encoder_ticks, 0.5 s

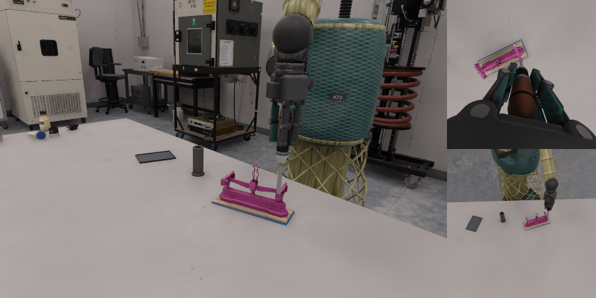R joints 151 -13 -4 114 -158 39 41, 674 -174 236, 1 1 -100, 83 56 1, 28. Torso joints 606. Camera 1378 -160 429, -92 -22 -32, -24 97 3
3762,1902,2000,3340,253,2491,2514,28,606

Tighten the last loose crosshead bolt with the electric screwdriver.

3760,1902,2001,3342,255,2485,2513,0,605
